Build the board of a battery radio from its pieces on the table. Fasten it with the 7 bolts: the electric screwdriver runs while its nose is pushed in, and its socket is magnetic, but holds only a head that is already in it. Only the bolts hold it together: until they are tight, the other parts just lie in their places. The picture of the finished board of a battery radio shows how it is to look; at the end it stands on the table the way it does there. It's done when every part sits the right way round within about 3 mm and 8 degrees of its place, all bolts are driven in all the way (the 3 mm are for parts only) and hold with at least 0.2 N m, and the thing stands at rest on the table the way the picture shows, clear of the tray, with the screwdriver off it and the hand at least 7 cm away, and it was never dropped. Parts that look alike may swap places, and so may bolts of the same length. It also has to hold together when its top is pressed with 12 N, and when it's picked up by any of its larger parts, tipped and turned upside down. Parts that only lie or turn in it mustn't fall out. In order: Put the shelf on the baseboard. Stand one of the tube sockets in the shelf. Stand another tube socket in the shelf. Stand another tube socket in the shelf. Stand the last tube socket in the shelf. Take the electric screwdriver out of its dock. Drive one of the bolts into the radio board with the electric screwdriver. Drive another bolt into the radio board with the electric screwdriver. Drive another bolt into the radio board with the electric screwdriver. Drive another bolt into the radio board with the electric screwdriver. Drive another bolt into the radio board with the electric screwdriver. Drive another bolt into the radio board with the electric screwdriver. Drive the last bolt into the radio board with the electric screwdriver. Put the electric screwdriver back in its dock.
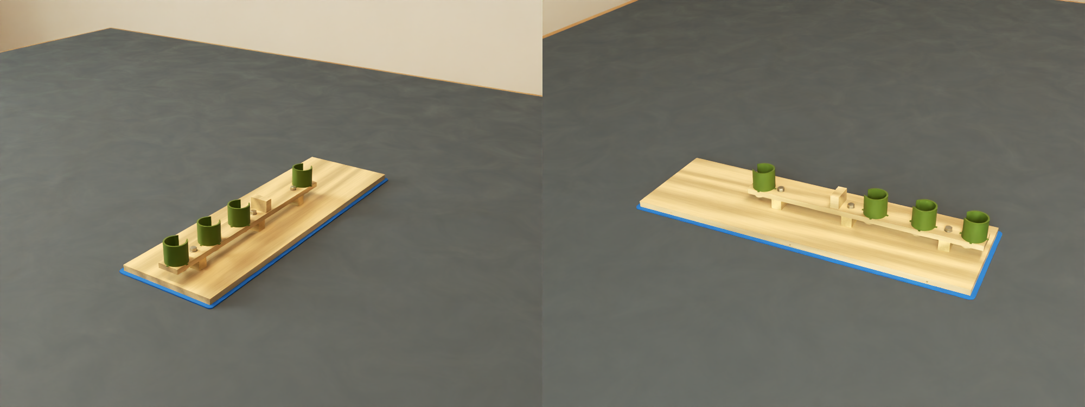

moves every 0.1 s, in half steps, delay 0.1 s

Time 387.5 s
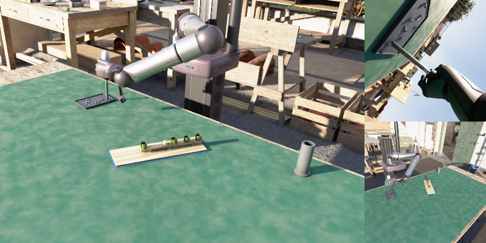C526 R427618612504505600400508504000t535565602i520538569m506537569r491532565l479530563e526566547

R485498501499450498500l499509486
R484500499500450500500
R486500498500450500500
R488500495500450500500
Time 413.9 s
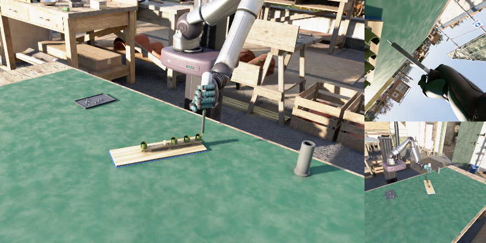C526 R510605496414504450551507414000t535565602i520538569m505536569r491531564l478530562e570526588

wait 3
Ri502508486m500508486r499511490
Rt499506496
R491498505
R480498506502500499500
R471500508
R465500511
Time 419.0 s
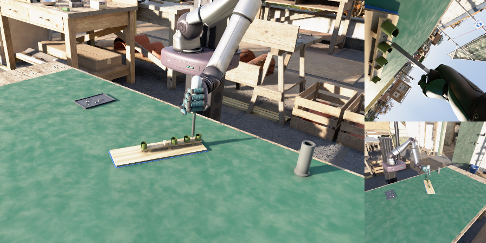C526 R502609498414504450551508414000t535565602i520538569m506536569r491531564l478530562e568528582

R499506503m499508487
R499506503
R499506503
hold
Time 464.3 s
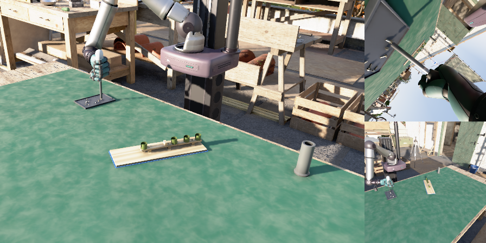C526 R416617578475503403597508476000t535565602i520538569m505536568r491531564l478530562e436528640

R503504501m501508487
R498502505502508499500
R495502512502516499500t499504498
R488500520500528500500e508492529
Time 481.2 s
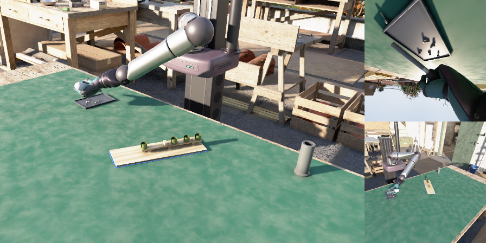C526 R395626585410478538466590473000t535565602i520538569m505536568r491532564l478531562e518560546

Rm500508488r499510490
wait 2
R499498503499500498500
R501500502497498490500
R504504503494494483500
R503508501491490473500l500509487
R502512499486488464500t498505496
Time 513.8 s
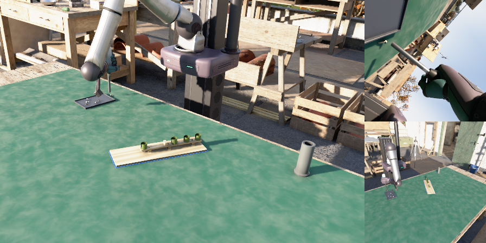C526 R438615620574503567433508574000t535566601i520538569m505536568r491532564l479531562e447529593

R496494505499466503500t499503499
R492494506499458503500
R489496506499452503500
R487496505498448501500
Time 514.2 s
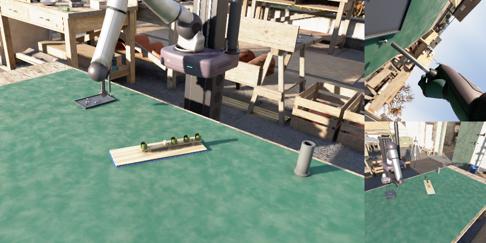C526 R436615621561504579421507561000t535565602i520538569m505536568r491532564l479530562e450527591

R485496506498448501500
R485496506498448501500m500508488
R484496504498448501500l500509488
R484498504498448501500
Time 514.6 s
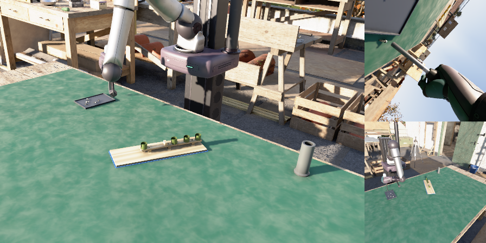C526 R433614622538504593407507537000t535565602i520538569m505536568r491532564l479530562e454524589

R483496502498448501500
R480496501498448501500t498504497
R479496499498448501500
R480496497498448501500
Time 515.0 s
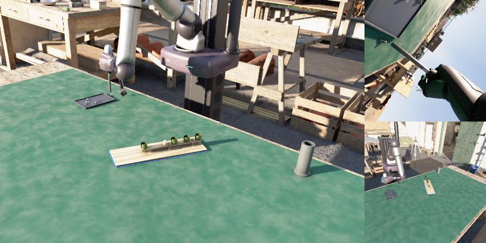C526 R429614623511504599401507511000t535565602i520538569m505536568r491532564l478531562e458521587

R480496497498448501500l500509487
R481496494500448500500
R483496493500448500500t499504498
R482496491498448501500
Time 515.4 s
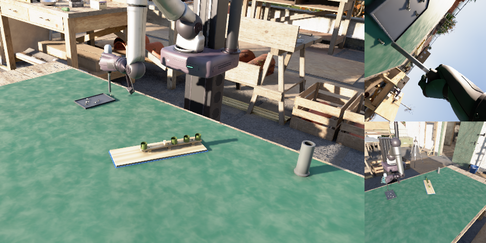C526 R424614622483503599402507483000t535565602i520538569m505536568r491532564l478530562e461519585

R484498490498448501500
R483498489498448501500
R483498489500448500500m501508488
R485498488499448498500
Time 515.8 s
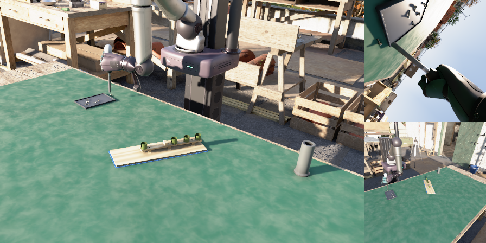C526 R421613620457503590410506457000t535565602i520538569m505536568r491532564l478530562e463518584

R485498488499448498500
R486498487497448499500
R487498484497448499500
R489500483497448499500
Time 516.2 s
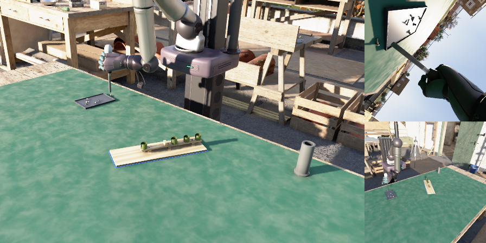C526 R417613617434503575425507434000t535565602i520538568m506536568r491531564l478530562e464519582

R492502484499452498500m500508488
R493504486500458500500i501507486e477526499
R495510491500468500500
R497514495
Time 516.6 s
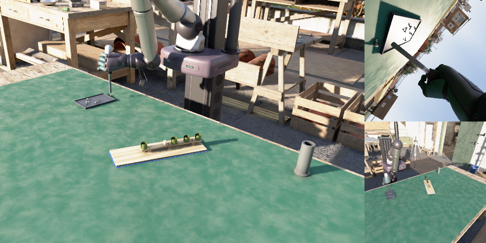C526 R415613613418503557443507418000t535565602i520538568m506536568r491531564l478530562e461523581

R499512498497490499500m499508488
hold
R501500502499498498500
hold
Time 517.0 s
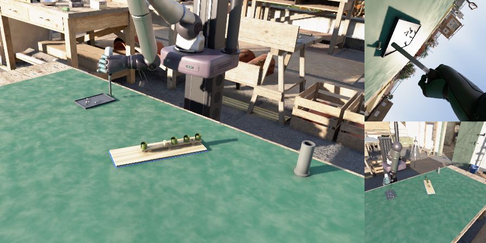C526 R414615613414503551449506414000t535565602i520538568m505536568r491531564l478530562e458527581

hold
hold
R501500502499500498500
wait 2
R501498502
R501498502499500498500
Ri502508487
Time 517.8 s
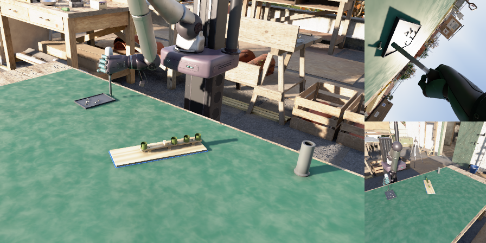C526 R414615613414503551449507414000t535565602i520538568m505536568r491531564l478530562e458527581

Rm500508488
hold
hold
hold
hold
Ri501508487r499511491
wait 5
Rt498503497
hold
hold
Rt499503498
hold
Rt499503499r498510490
hold
R500500504
R498502514499500498500
R497504524
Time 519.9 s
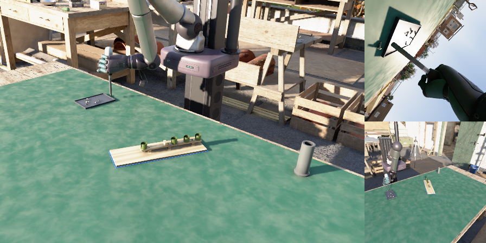C526 R414615613414504551449507414000t535565602i520538568m505536568r490531564l478530562e459526581

R496504531
R498506530
R500508522499500498500m501509489
R502508512
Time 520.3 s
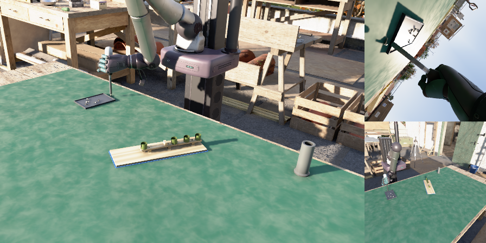C526 R414616616414504551449507414000t535565602i520538568m505536568r490531564l478530562e456529582

R501508506r499511491
R501506502m500508488l501509486
hold
R504504503499506498500
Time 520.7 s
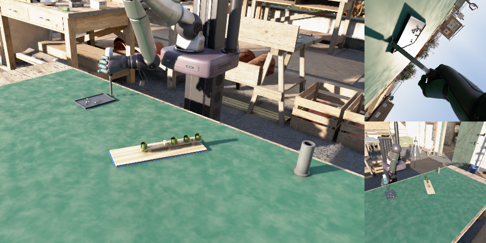C526 R414618618414504551449507414000t535565602i520538568m506537568r491532564l478530562e454531581

R507502510499520498500
R512502514499534498500t499504498
R517500516500546500500l500509487
R520500517502550499500
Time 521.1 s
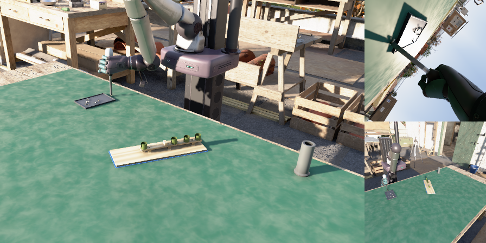C526 R414618619418505557443507418000t535565602i520538568m506537568r491532564l479530561e455529582

R523500515502552499500m499508488e515474508
R523500513501552497500r499510490
R523500513499554498500
R523502513499554498500
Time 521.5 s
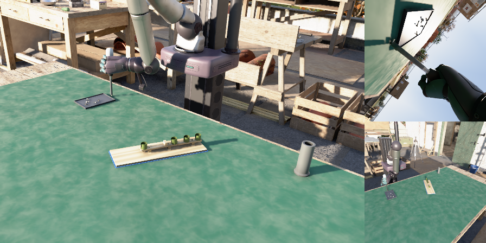C526 R418618622436504577423507436000t535565602i520538568m505537568r491532564l478530561e458525583

R526502511500554500500
R527502509502554499500
R526500507502554499500m500508488
R526500507501552497500e490500512
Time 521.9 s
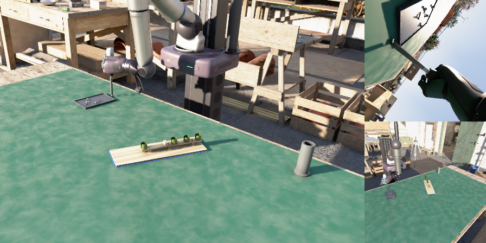C526 R422618624461505592408507460000t535565602i520538568m505537568r491531564l478530561e459523584

R526500507501552497500
R527502504502552499500
R526502502502554499500
R525502501502554499500
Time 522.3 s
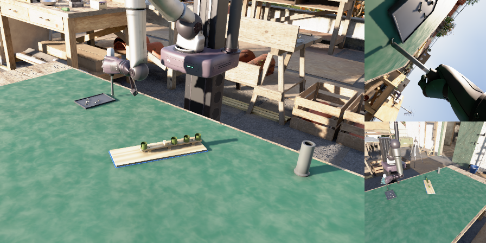C526 R427618625487505599401508487000t535565602i520538568m505537568r491531564l478530561e458522586

R524502499500554500500
R523500497501554502500
R523498497501554502500
R522496495500554500500
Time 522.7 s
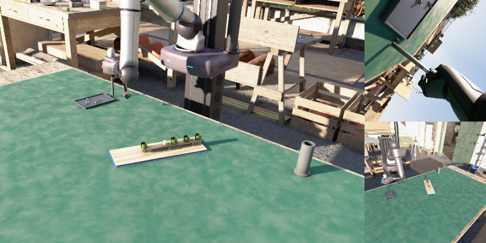C526 R432619625516505599401508515000t535565602i520538568m505537568r491531564l478530561e455524587

R523498493500554500500
R521498489500554500500
R520498487500552500500m500508487
R516498487500546500500
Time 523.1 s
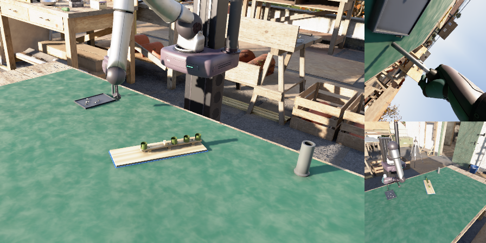C526 R437618623543504590410508542000t535565602i520538568m505537568r491531564l478530561e451526589

R506498490498532501500t498504497
R500498491
R495500494498508501500
R495500494
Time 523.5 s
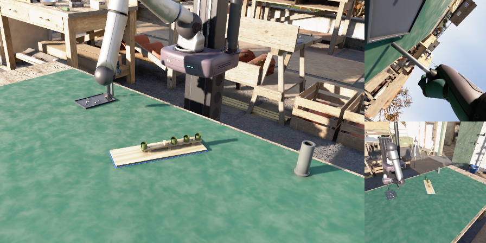C526 R439618621560504580420508559000t535566602i520538568m505536568r491531564l478530561e449529591

Rr500511491
R496498497l501509488
R500496500
R500494500t499503498
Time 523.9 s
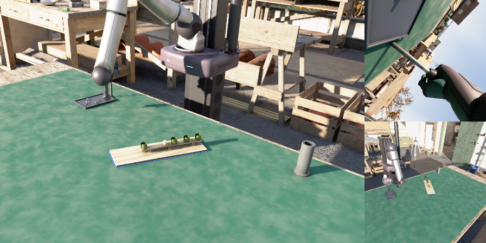C526 R438619620561504579421508560000t535566601i520538568m505537568r491532564l478530561e448529590

R501492502r499511491
R501490502m500508488e511492494
hold
Rr498510491
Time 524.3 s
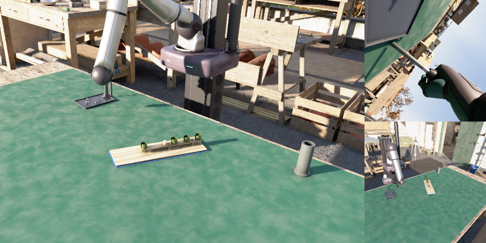C526 R438618620561504579421508560000t535566601i520538568m505537568r491532564l479530562e449529590

R501496502
hold
R501498502499500503500
Rl500509488
hold
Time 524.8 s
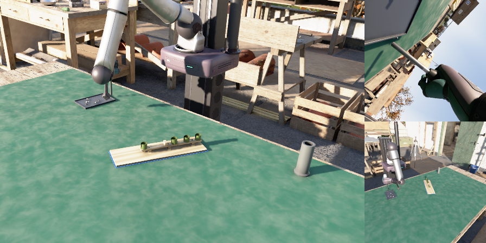C526 R438617620561504579421508560000t535566601i520538568m506537568r491532564l479530562e450528590

hold
Rt499503499
Rr499510490
hold
R501498502
R502490504496498502500
R501480506496496505500
R504474512491488509500
R507476519488478515500i501508488
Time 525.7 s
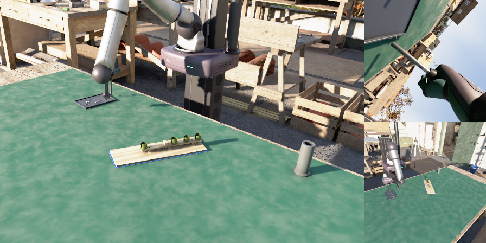C526 R438616620560505580420507560000t535565602i520538568m506537568r491531564l478530562e450527590

R509480527481470521500
R509486536479466524500t498503497
R507490539473464525500
R504496543468466525500
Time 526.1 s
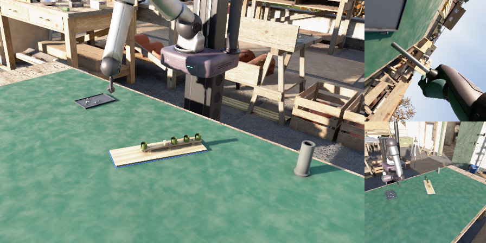C526 R439614624548516586413504549000t535565602i520538568m506537568r491531564l478530562e456518593

R502502544464468526500
R503508546461474525500t499501500
R505514545456478523500t500500501
R507518544453484522500
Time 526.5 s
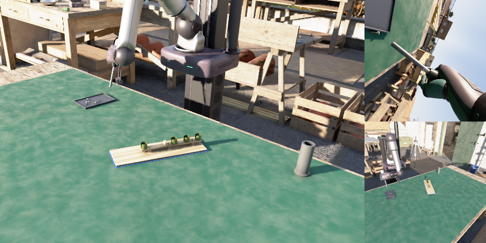C526 R438615631530536588405498532000t535566601i520538568m506537568r491531564l478530562e463509598

R509522543449490519500
R509528540448494518500
R511532535447500516500r499511491
R513536529447504511500
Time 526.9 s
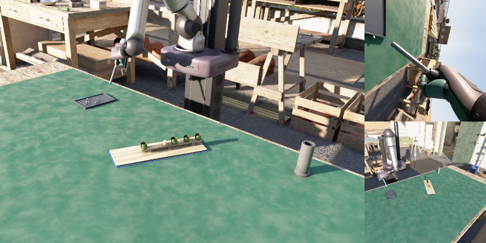C526 R438619637518559578404495526000t535564602i520538568m506537568r491531564l478530562e468501607

R514536522448510509500
R516538519447514507500
R518538513448516504500
R521540510449518502500
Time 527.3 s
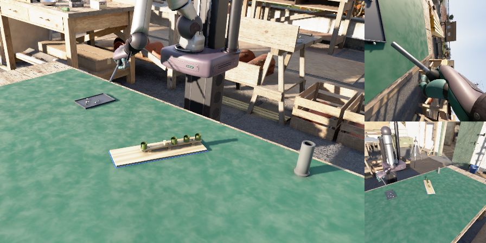C526 R440626640517579559405497531000t535564603i520538568m506537568r491532564l478530562e471497614

R522540504449520497500i501508487
R523540497451522496500
R523538493452524493500
R526536489452526491500
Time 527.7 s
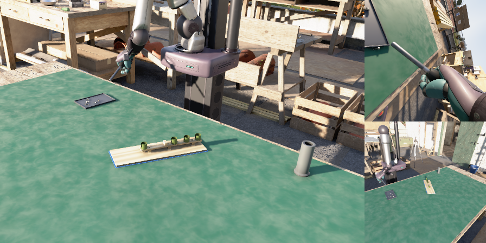C526 R443633640521592534409507540000t535564603i520538568m506537568r491532564l478530562e471496621

R526534484453526488500
R527532482454526485500
R526528480457528482500
R527524477459528481500
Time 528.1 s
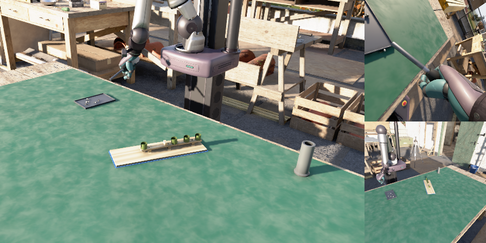C526 R448639637529595507415522548000t535564603i520538568m506537568r491532564l478530562e470496626

R526520476461528477500l500509487e484508547
R526516476463528476500
R524512476464528474500
R522508477467526470500
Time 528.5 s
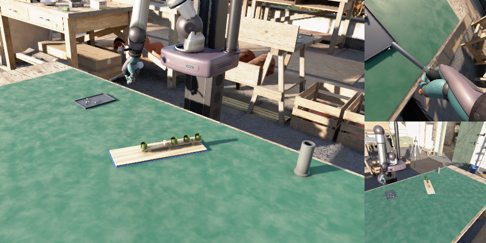C526 R452643632540590483427542554000t535564603i520538568m506537568r491532564l478530562e467497633

R522502477468526465500
R522496477471524461500r499510490
R519490476474522457500
R518486477479520455500
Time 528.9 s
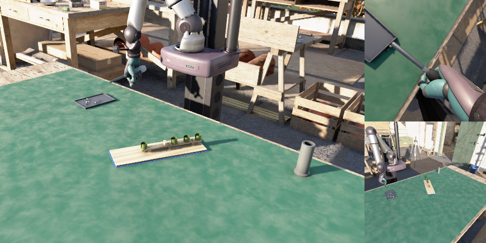C526 R456644628550578462444562554000t535564603i520538568m506537568r491532564l478530562e465502655

R512482480485518454500
R508480485490516451500
R503482489498512452500
R499486494501508454500e460554532
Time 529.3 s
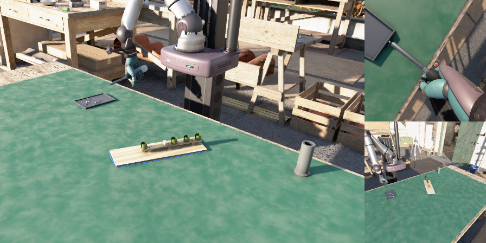C526 R459641624562560450467578552000t535564603i520538568m506536568r491531564l478530561e464509670

R496494497503504462500
R497506499505500475500
R498510501504500487500
hold
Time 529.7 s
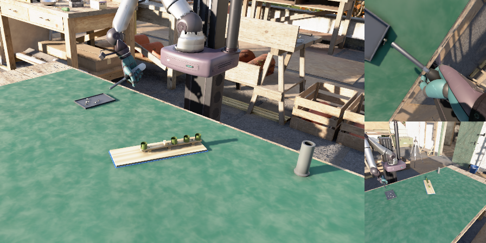C526 R459639624572545447486583554000t535564603i520538568m506536568r491531564l478530561e458517674

Rr499511491
hold
hold
hold
hold
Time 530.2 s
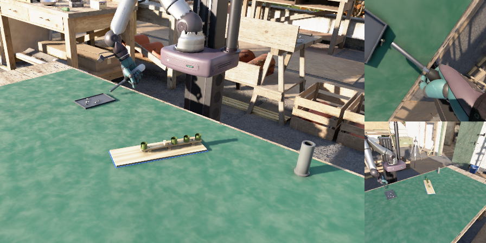C526 R458640624573544448489583554000t535564603i520538568m506536568r491532564l478530561e456518674

hold
hold
hold
Rl500509488
hold
hold
hold
hold
hold
hold
hold
hold
hold
hold
Rl501509488
hold
hold
hold
hold
hold
hold
hold
Ri502508488l500509488
hold
Rm499509489
Ri501508488
hold
hold
hold
Rm500508488
hold
hold
hold
Rr498510491
hold
Rm500508488
hold
hold
hold
Rr499510491
hold
hold
hold
hold
hold
Ri501508488
hold
hold
Rr499510491
hold
hold
hold
hold
hold
hold
hold
Rr500510490
hold
hold
hold
Rm501508487
hold
Rr499510491
hold
Rm500508488
hold
Rr498510491
hold
Rm499508488
hold
hold
Rl500509487
hold
Rm500508488
hold
hold
hold
Rr499511491
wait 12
Rl501509488
hold
hold
Rr499510491
hold
hold
hold
hold
hold
hold
hold
hold
Rl500509488
hold
Ri500508488
Rm501508488
Rt499501499
hold
hold
Rt498502499i501508488
Rm500508489
hold
hold
